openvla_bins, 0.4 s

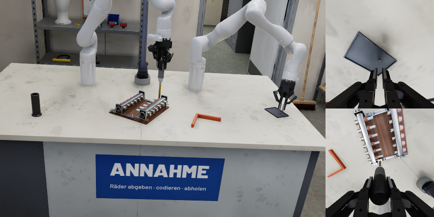R -6 -230 1837, -6 90 42, -73 -33 60, 31. L 650 -13 1917, -18 96 21, 89 25 -39, 11. Camera 1566, 7 -90 -42

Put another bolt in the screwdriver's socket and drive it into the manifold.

128 135 132 128 128 128 2 128 128 128 128 128 128 33
